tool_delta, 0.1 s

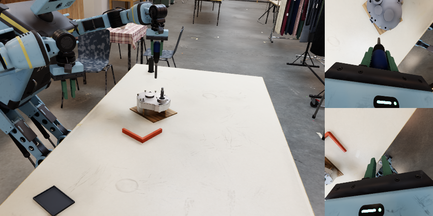R -335 450 1002, 0 100 0, -82 -1 -57, 18. L -11 397 1475, 1 100 0, -100 1 4, 34. Base. Camera 1446, 2 44 90, 100 -5 0

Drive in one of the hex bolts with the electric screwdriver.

R500500500500500500500 L539496513500500523466 B500500500
